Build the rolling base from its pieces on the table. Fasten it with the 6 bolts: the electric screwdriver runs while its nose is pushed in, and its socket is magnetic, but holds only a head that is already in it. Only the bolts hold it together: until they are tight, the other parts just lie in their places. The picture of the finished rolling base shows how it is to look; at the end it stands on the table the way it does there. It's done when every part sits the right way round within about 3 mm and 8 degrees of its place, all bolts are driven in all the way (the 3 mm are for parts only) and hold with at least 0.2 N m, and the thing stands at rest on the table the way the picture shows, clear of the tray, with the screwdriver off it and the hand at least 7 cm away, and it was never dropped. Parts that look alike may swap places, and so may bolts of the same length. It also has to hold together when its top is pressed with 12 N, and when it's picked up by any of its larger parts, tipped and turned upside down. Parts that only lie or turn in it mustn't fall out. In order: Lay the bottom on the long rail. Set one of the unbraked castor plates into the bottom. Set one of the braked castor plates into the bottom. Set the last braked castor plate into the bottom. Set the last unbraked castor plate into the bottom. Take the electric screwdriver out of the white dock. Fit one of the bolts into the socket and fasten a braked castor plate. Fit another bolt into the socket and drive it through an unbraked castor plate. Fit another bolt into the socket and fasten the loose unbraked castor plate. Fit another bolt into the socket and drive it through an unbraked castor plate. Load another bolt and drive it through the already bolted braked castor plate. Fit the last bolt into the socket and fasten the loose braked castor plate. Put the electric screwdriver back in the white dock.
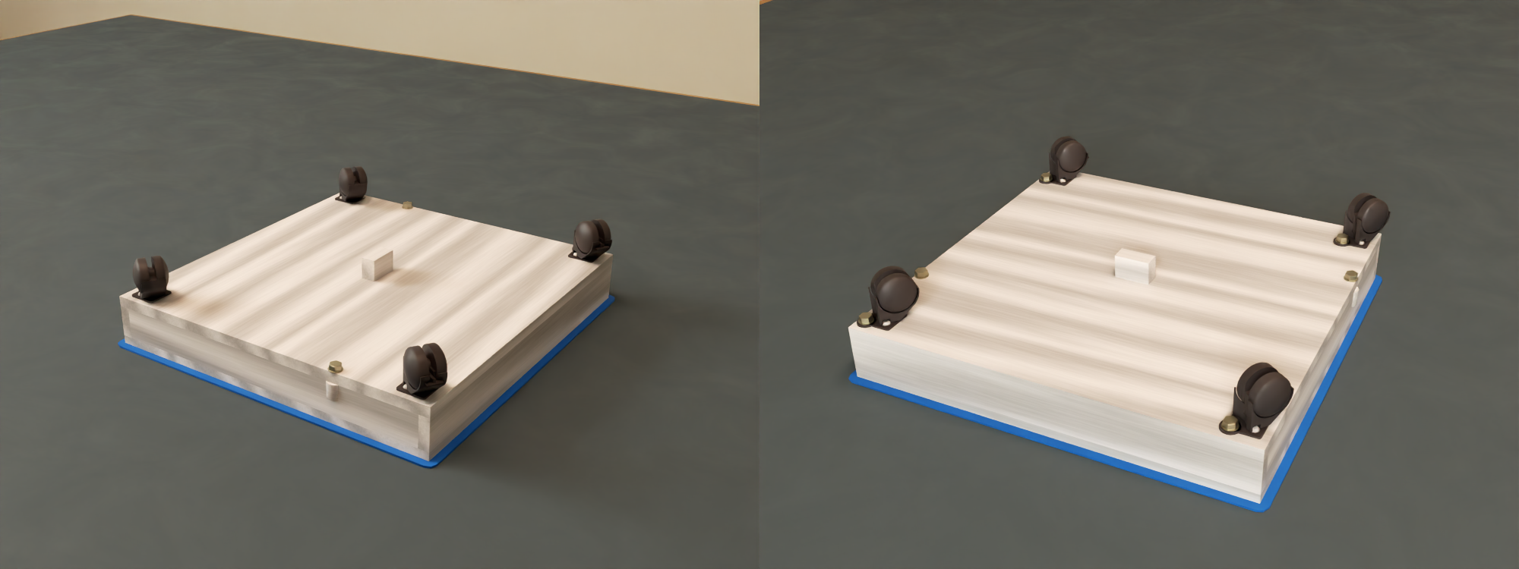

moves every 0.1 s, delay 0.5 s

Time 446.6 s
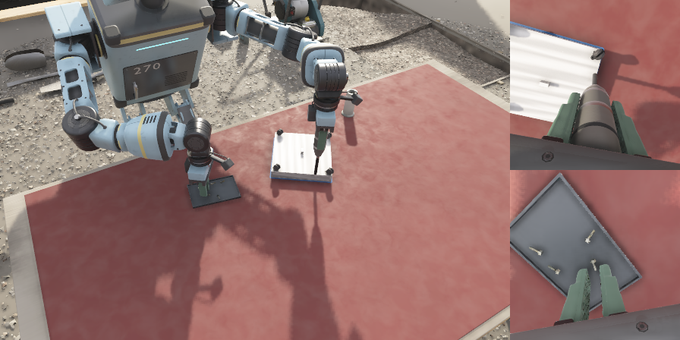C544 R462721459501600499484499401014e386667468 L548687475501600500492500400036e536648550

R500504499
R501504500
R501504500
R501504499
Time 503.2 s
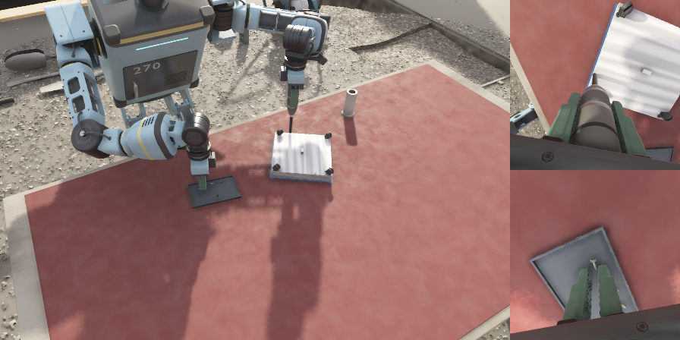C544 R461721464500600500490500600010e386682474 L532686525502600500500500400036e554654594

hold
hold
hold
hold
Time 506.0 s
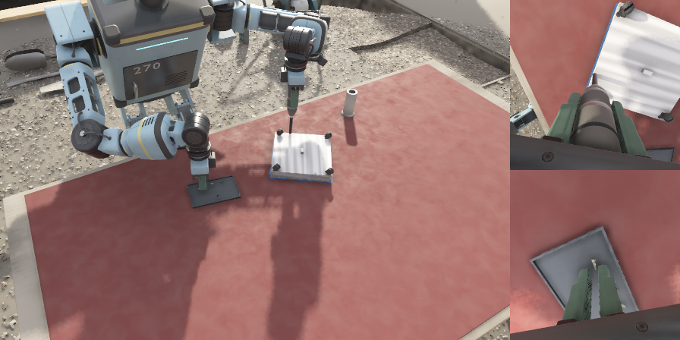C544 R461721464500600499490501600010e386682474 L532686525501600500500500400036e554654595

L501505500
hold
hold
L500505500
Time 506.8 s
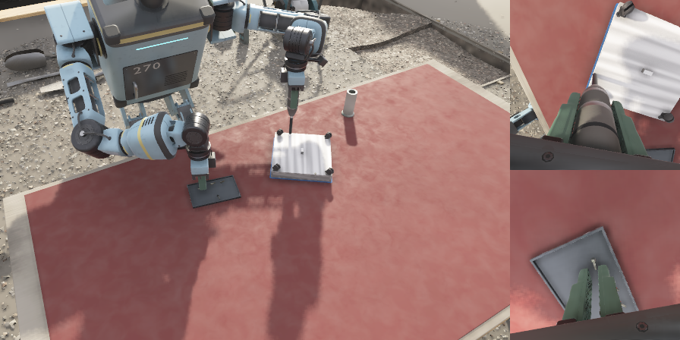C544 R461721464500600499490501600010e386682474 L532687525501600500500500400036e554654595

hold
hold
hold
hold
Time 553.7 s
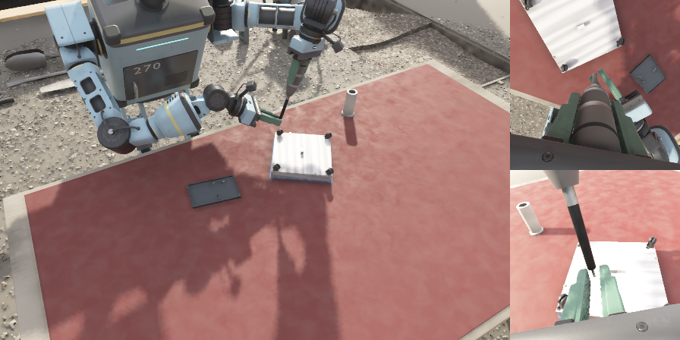C544 R519691507589545507513489402013e399687484 L529658511474595485438472427036e553642587

R475499474476482514500 L480509459505500490500e480480457
R475504473477480515500e492464483 L482520462506499490500
R477497471478479514500 L483524466504499490500e479497463
R476507472480478516500e495474491 L488535477505500491500
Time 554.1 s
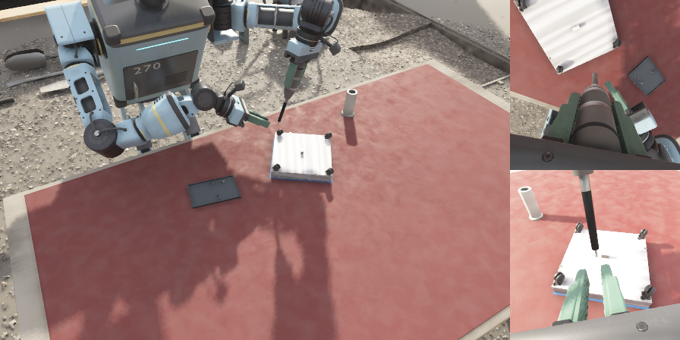C544 R509691503586551507520480404016e391684477 L527658506477596487437475427036e552641581

R479501469480476515500 L493529485502500493500e490505484
R477511470482475516500 L498531494503500496500
R480505469484475514500 L500518496
R480513472486474516500 L499515499
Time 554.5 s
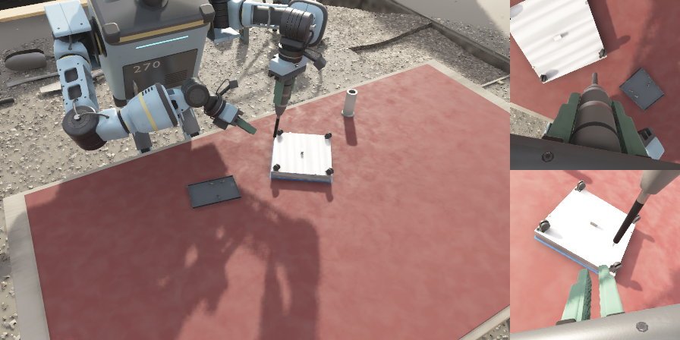C544 R498690491572569505549455425011e385665468 L519662489491599494435489425036e544634562

R481513472487473516500
R481516474488472515500
R483519475490472515500
R486523478492471516500
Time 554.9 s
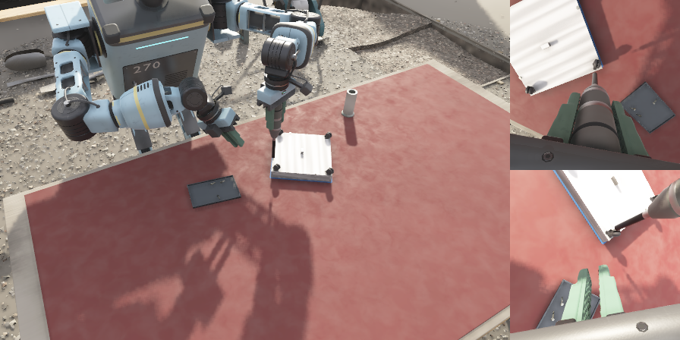C544 R487693478552585504579453461011e383654465 L515676482501600499434500425036e538637554

R488527481493471516500
R490530485495475514500
R492532490497482510500
R494530494499489506500
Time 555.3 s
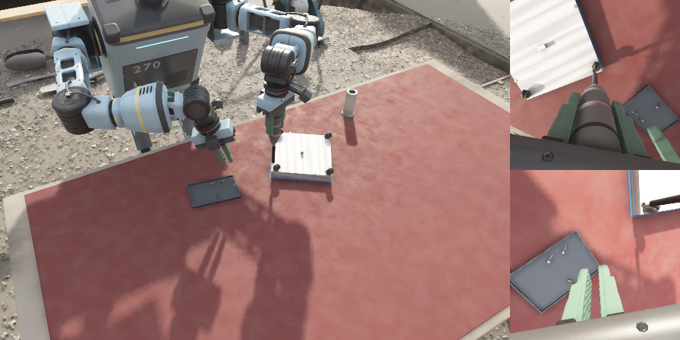C544 R479699466530595502595470504011e386650465 L515680481501600500434500425036e538639554

R497525497499495503500
R500515499
R500507501
hold
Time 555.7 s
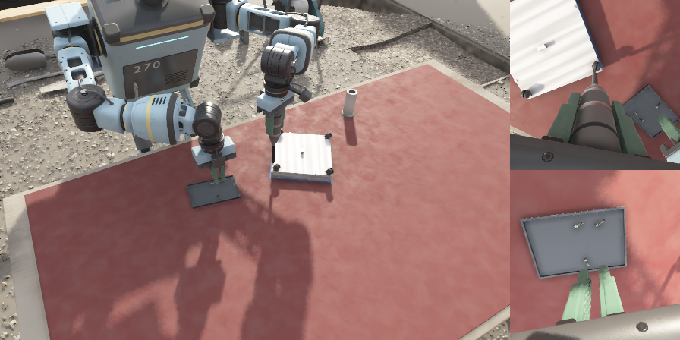C544 R474710458506600500590494544011e394651468 L515680481501600499434500425036e538639554

hold
hold
hold
hold
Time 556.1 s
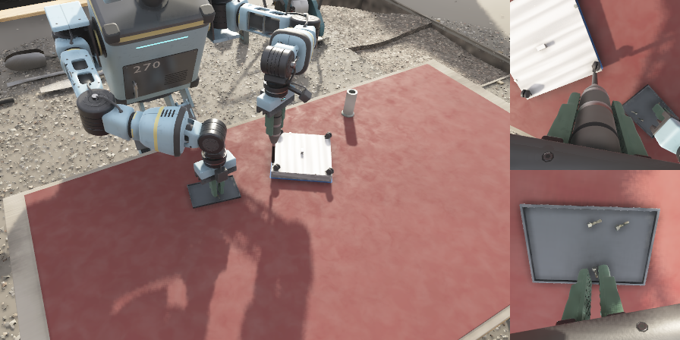C544 R472721456500600499585500553011e397655470 L515680481501600500434500425036e538639554

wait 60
L501500500
L502502500
L502503500
L501504500
L501504501
L500503501
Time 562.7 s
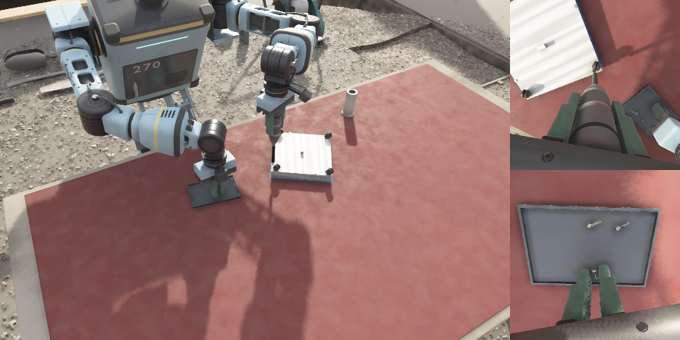C544 R472721456501600499585500553011e397656470 L515680481501600499434500425036e538639554

L500501500
L500501500
L500501500
L500502500
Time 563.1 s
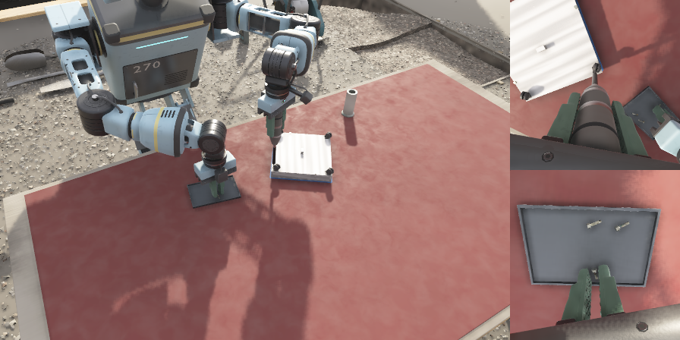C544 R472721456501600499585500553011e397656470 L516681481501600499434500425036e539640554

L500501500
hold
hold
hold
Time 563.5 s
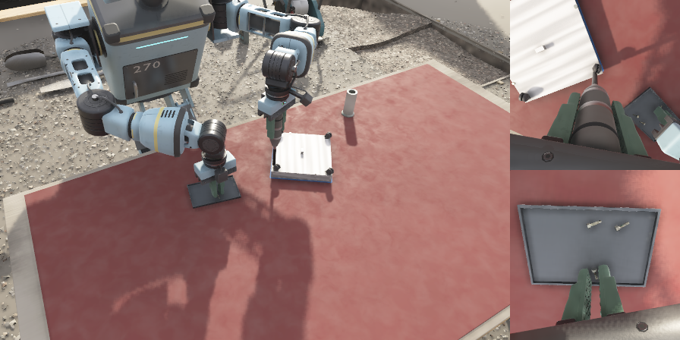C544 R472721456501600499585500553011e397656470 L516683481501600499434500425036e539641554

hold
Le497526496
hold
hold
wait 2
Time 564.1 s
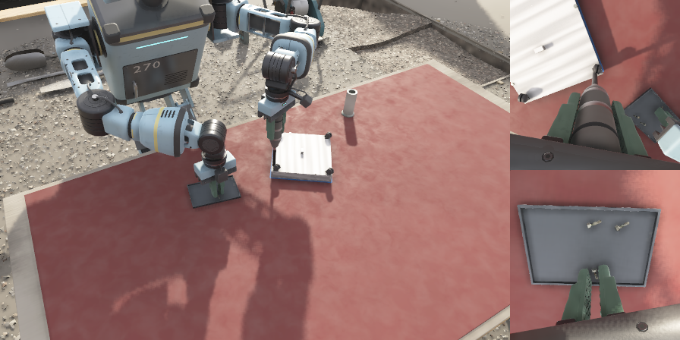C544 R472721456501600499585500553011e397656470 L516684481501600500434500425036e539641554

hold
hold
hold
R500500500 L500500500
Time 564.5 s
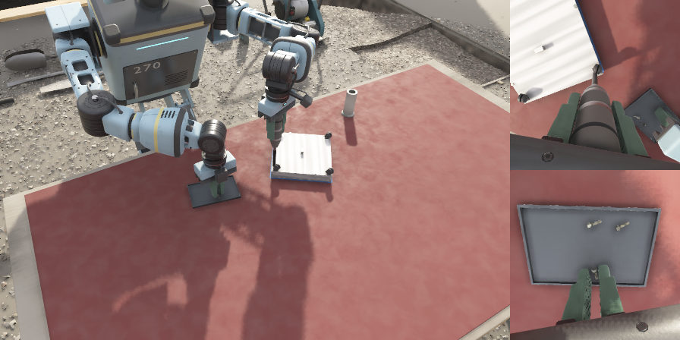C544 R472721456501600499585500553011e396656470 L516684481501600499434500425036e538648553

L500502500
L500505500
L500506501
L500506500
L500505500
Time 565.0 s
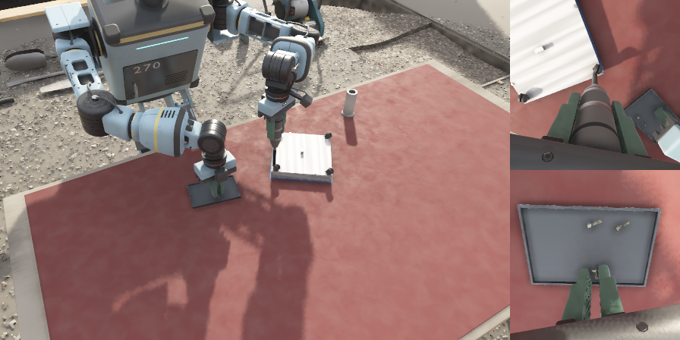C544 R472721456501600499585500553011e396656470 L516684481501600499434500425036e538648553

hold
L500505500
hold
hold
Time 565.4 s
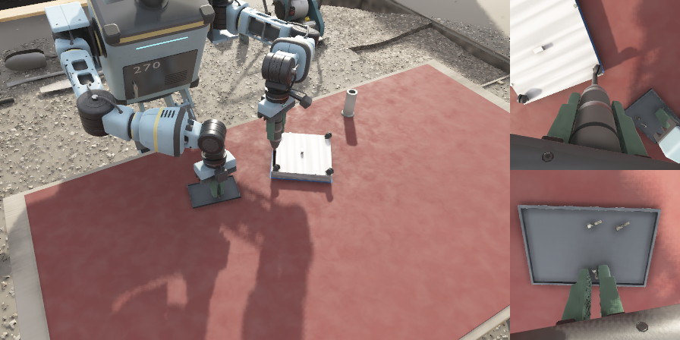C544 R472721456501600499585500553011e397656470 L516685482501600499434500425036e538648553

L500505500
hold
hold
L501505500
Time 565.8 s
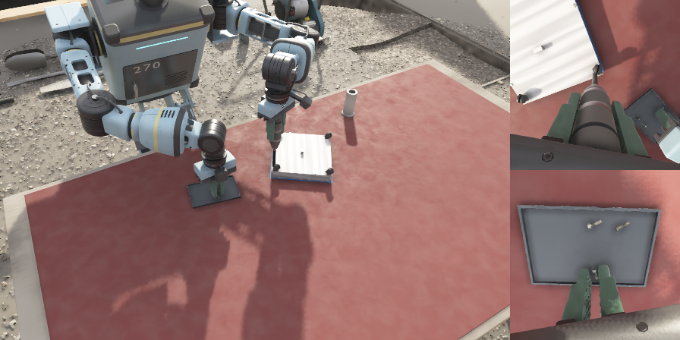C544 R472721456501600499585500553011e397656470 L516685482501600499434500425036e538648553

hold
Le494525497
L500505500
hold
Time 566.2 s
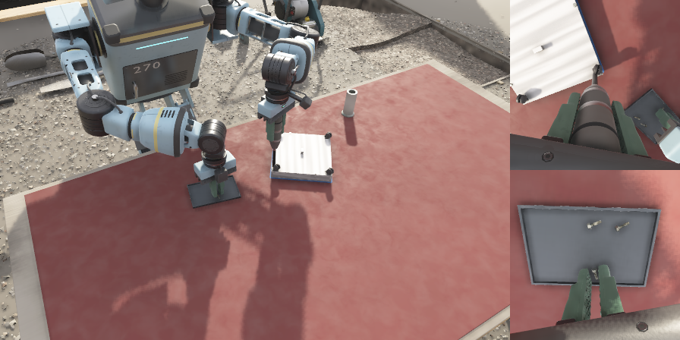C544 R472721456501600499585500553011e397656470 L516685482501600499434500425036e538649553

L501505500
hold
hold
hold
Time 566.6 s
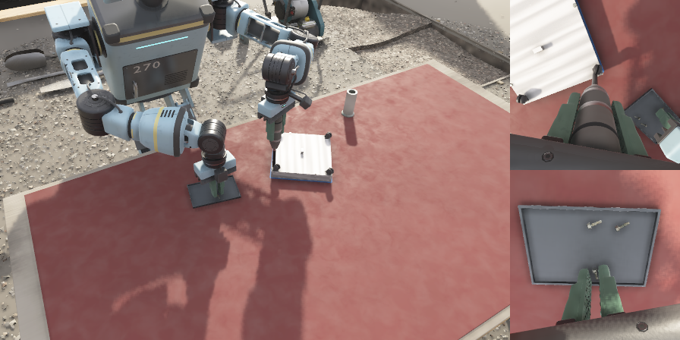C544 R472721456501600499585500553011e397656470 L516685482501600499434500425036e537652552

hold
L500506500
hold
hold
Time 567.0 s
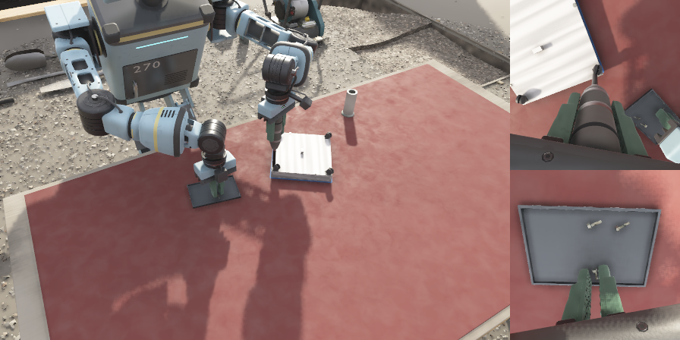C544 R472721456501600499585500553011e397656470 L516685482501600499434500425036e536654552

hold
hold
hold
hold
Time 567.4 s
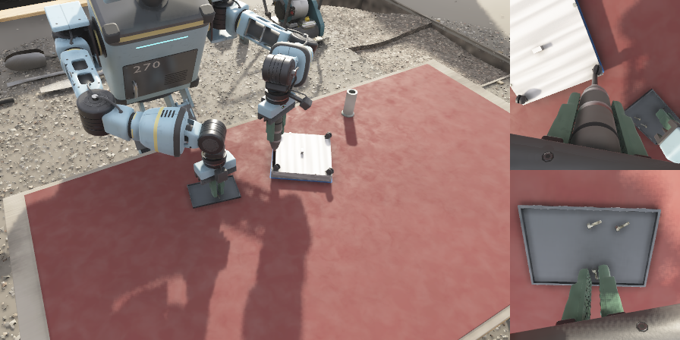C544 R472721456501600499585500553011e397656470 L516686481501600499434500425036e536654552

L501506500
hold
hold
hold
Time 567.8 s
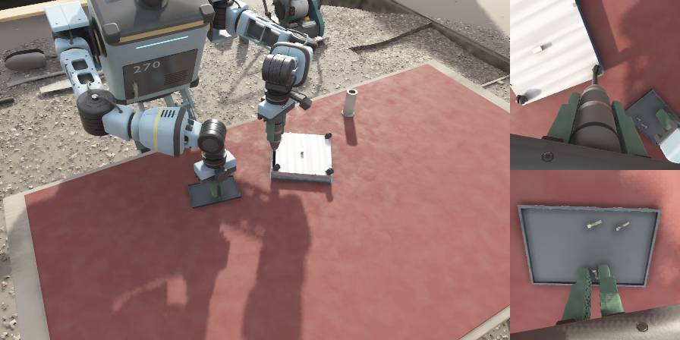C544 R472721456501600499585500553011e397656470 L516686481501600499434500425036e536654552

hold
hold
L500506500
hold
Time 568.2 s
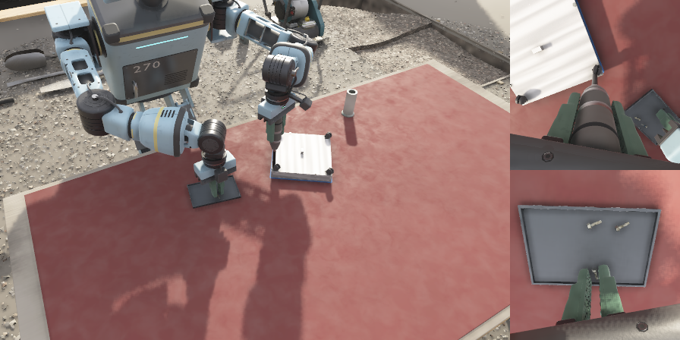C544 R472721456501600499585500553011e397656470 L516686481501600499434500425036e536655552

hold
hold
hold
hold
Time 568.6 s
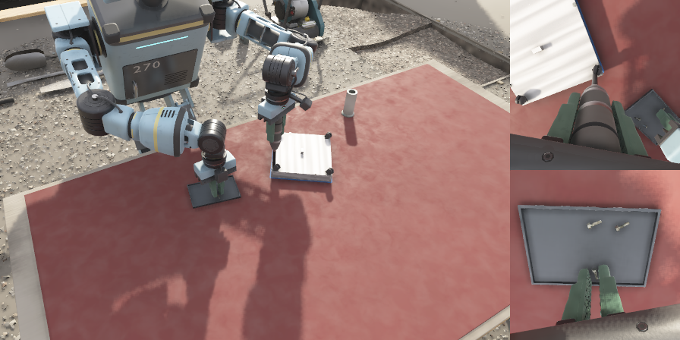C544 R472721456501600499585500553011e397656470 L516686481501600499434500425036e536655552

hold
hold
L501506500
hold
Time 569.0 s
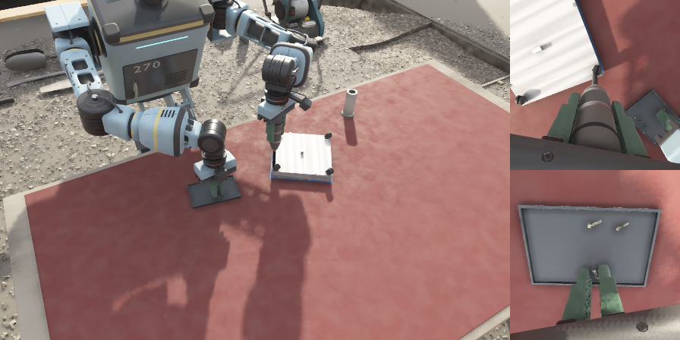C544 R472721456501600499585500553011e397656470 L516686481501600499434500425036e536655552

hold
hold
hold
hold
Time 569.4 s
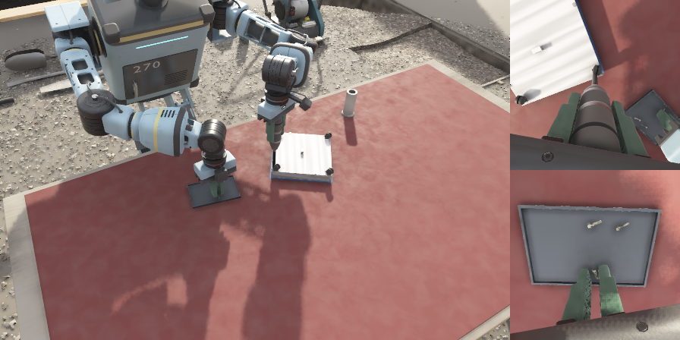C544 R472721456501600499585500553011e397656470 L516686481501600499434500425036e536655552

hold
hold
hold
hold
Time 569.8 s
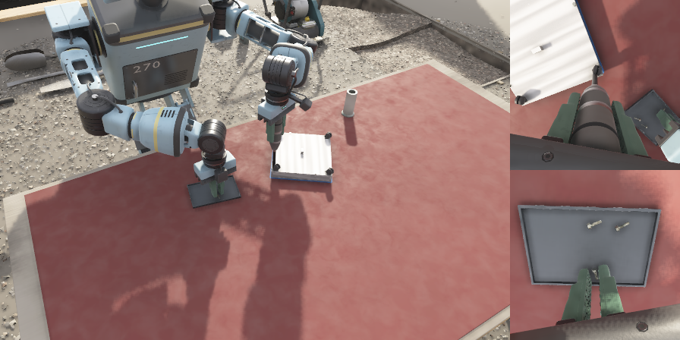C544 R472721456501600499585500553011e397656470 L516686481501600499434500425036e536655552

L500506500
hold
hold
hold
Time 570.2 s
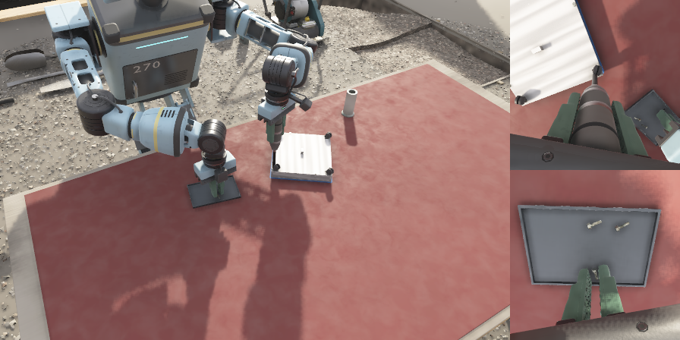C544 R472721456501600499585500553011e397656470 L516686481501600499434500425036e536655552

hold
hold
hold
hold
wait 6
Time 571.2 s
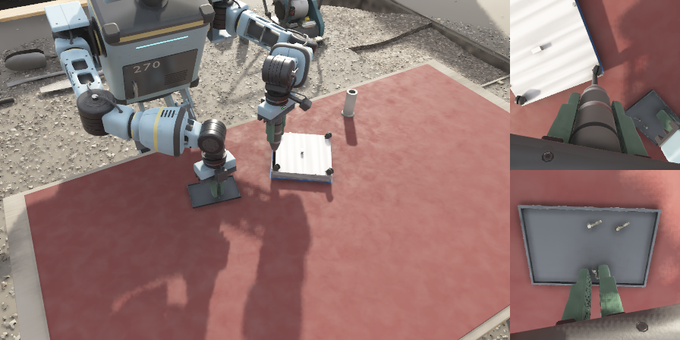C544 R472721456501600499585500553011e397656470 L516686481501600499434500425036e536655552

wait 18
R500501500501500500500
R499503500
R499504500501500501500
R500504500
R501504501
R501505500
R500505500
R500504499
R500504499
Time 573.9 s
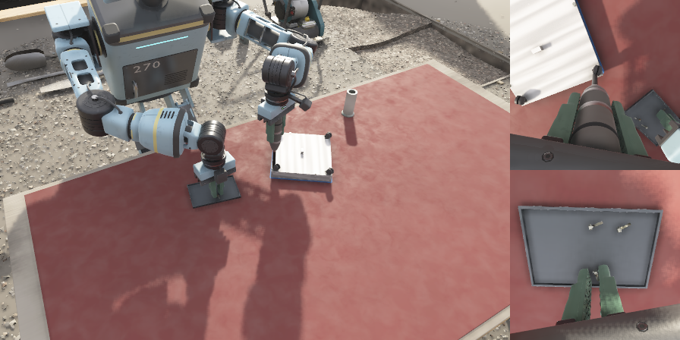C544 R472722456500600500585500553011e397656470 L516686481501600499434500425036e536655552

hold
R500500500
hold
hold
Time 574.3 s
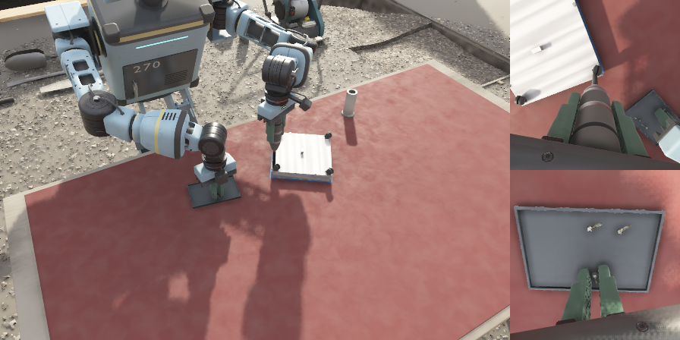C544 R472723457500600500585500553011e397657471 L516686481501600499434500425036e536655552

hold
hold
R501501499500500500497
hold
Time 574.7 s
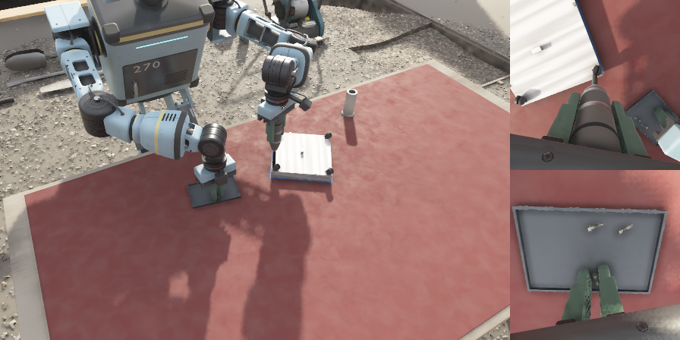C544 R472724457500600500585500553011e397657471 L516686481501600499434500425036e536655552

R500501500500500500497
R500501500
hold
hold
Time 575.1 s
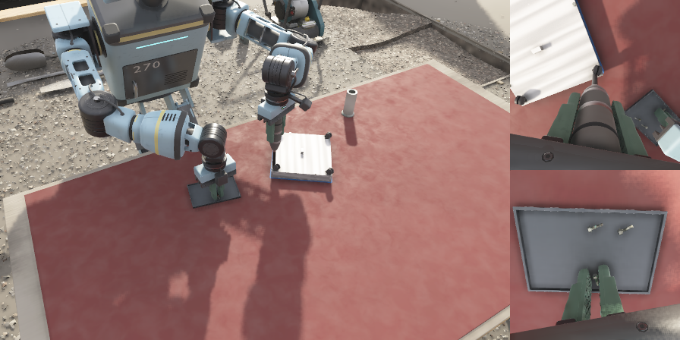C544 R472724457500600500585500553011e397657471 L516686481501600499434500425036e536655552

hold
hold
hold
hold
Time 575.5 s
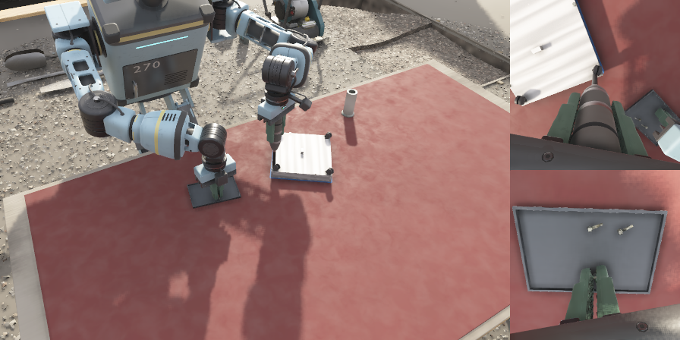C544 R472724456500600500585500553006e397657471 L516686481501600499434500425036e536655552

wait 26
R501500501
R501499504
R502499506
R502499507
R502500507
R501501503
R501502501
hold
R500501500500500500507
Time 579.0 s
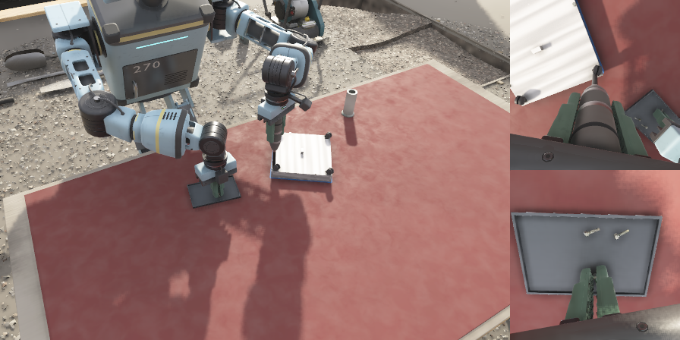C544 R472724458500600500585500553006e397657471 L516686481501600499434500425036e536655552

hold
hold
hold
R500499499
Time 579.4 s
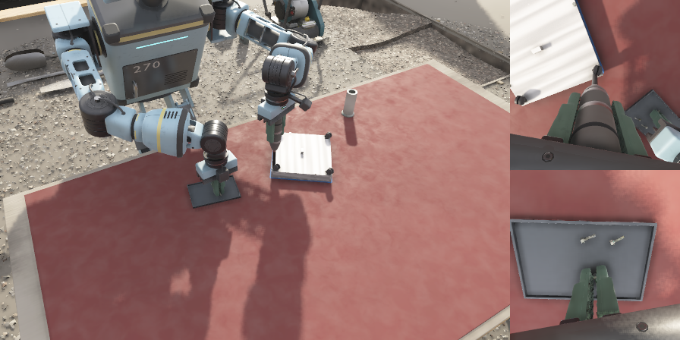C544 R473724460500600500585500553006e397657471 L516686481501600499434500425036e536655552

R500495499
R502493497
R505494493
R507496491
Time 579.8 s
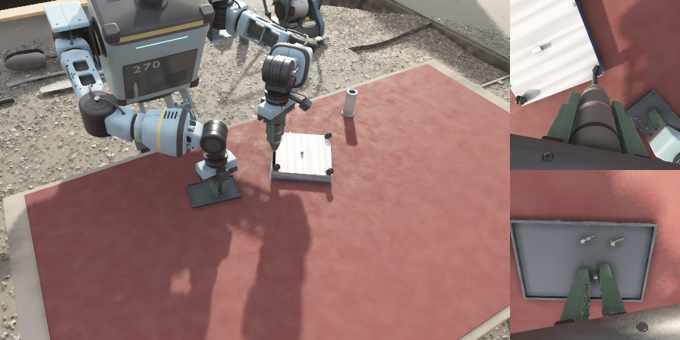C544 R472724460500600500585500553013e397657471 L516686481501600499434500425036e536655552

R505498494
hold
R500500499
hold
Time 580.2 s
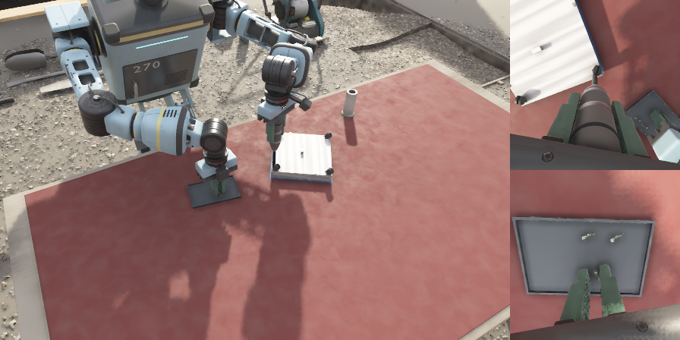C544 R473722459500600500585500553013e397656471 L516686481501600499434500425036e536655552

hold
hold
hold
hold
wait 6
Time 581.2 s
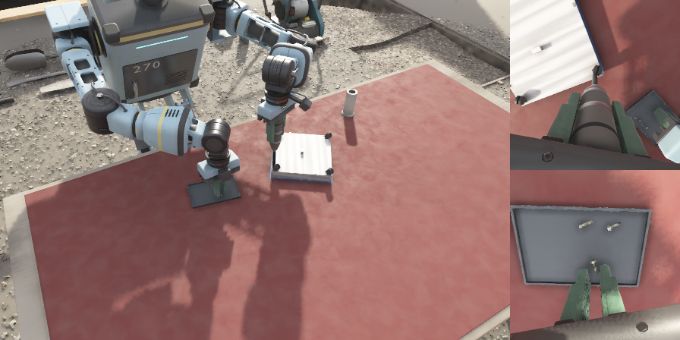C544 R474721457500600500585500553013e399656472 L516686481501600499434500425036e536655552

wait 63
R501501499500500500503
R501502499500499500500
R501504500500499500496
R501504500
R501504500
R500504500
R500505500
R500504500
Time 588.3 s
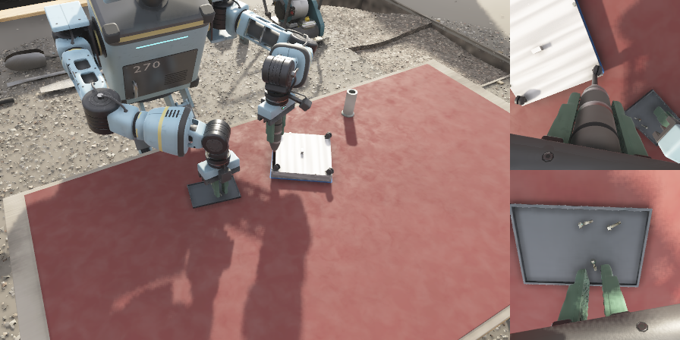C544 R474721457500600500585500553014e400656472 L516686481501600499434500425036e536655552

R500504500
R500504500
R500504499
R500500500
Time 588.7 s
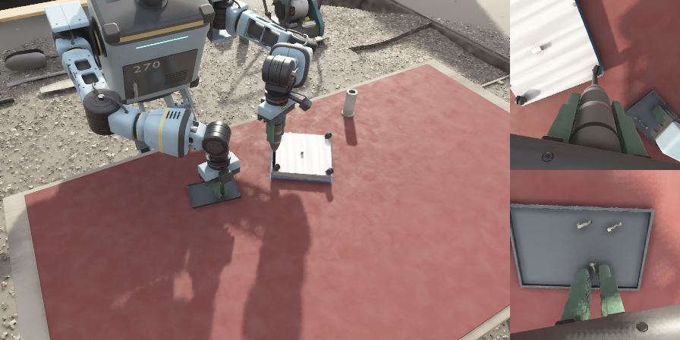C544 R474723457500600500585500553012e400657472 L516686481501600499434500425036e536655552

hold
hold
R501501499
hold
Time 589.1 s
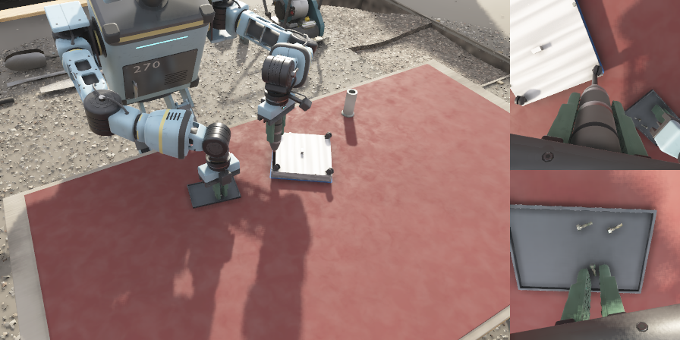C544 R474724457500600500585500553012e400657472 L516686481501600499434500425036e536655552

R500500500500500500488
hold
hold
R501501499
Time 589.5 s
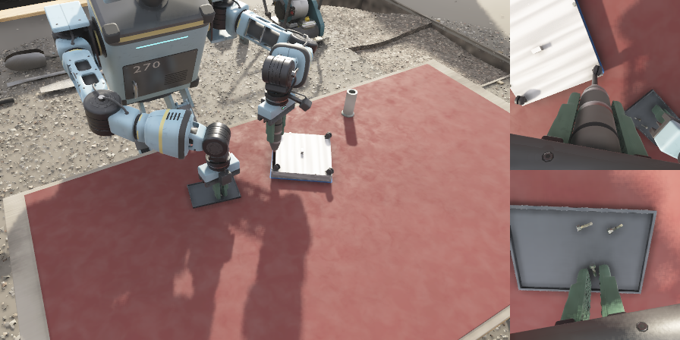C544 R474724457500600500585500553012e400657472 L516686481501600499434500425036e536655552

hold
hold
hold
hold
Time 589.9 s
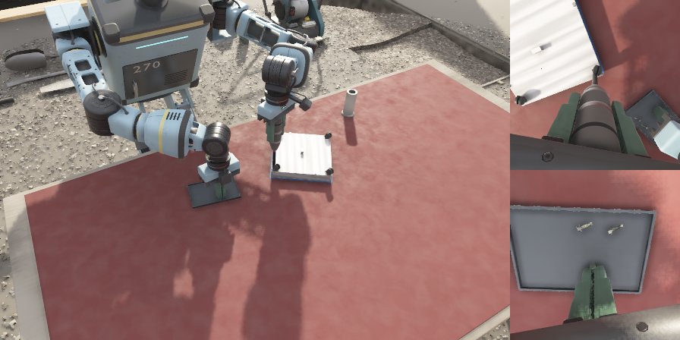C544 R474724457500600500585500553002e400657472 L516686481501600499434500425036e536655552

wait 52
L501505500500499500500
L501504500500496500500
L500502501500494500500
L500501501500495500500
L500499500
L500498500
